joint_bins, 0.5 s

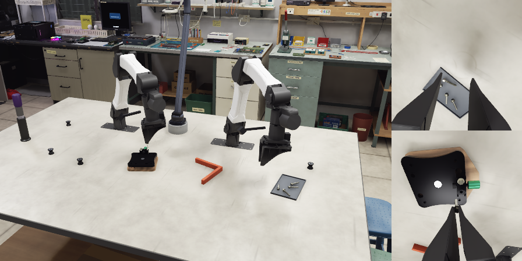R joints 51 27 76 72 85 -63, 330 -9 96, -1 13 -99, -91 -41 -4, 7. L joints -41 14 94 63 82 67, 369 485 107, 21 0 -98, -93 -30 -20, 44. Camera 1578 656 777, -86 -30 -41, -33 94 -1

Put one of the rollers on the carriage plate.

128 128 136 128 129 132 0 84 138 118 130 167 121 151
